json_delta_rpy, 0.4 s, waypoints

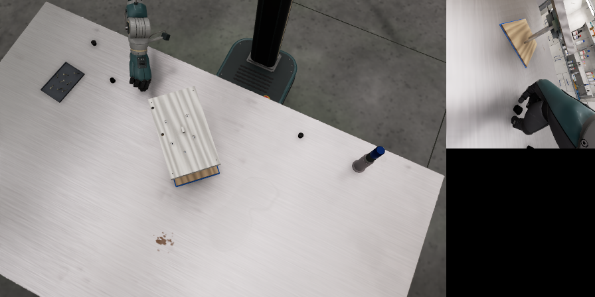R 534 -301 17, 26 -27 -93, 72 70 -1, 19, tips 15 23 124, 15 70 125, 7 44 75, -10 40 66, -21 39 60. Base. Camera 1006 275 1310, -28 -13 -95, -44 90 1

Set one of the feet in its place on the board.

{"arm": {"position": {"x": -1.8, "y": 0.9, "z": -3.0}, "rotation": {"roll": -22.0, "pitch": -20.4, "yaw": 4.0}, "thumb": {"thumb_x": 1.0, "thumb_y": 1.0, "thumb_z": 0.0}, "index": {"index_x": -0.1, "index_y": 0.5, "index_z": 0.0}, "middle": {"middle_x": 0.0, "middle_y": 0.1, "middle_z": 0.0}, "little": {"little_x": 0.2, "little_y": 0.0, "little_z": 0.1}}, "base": {"forward": 0.0, "left": -0.2, "turn_left": 0.0}}
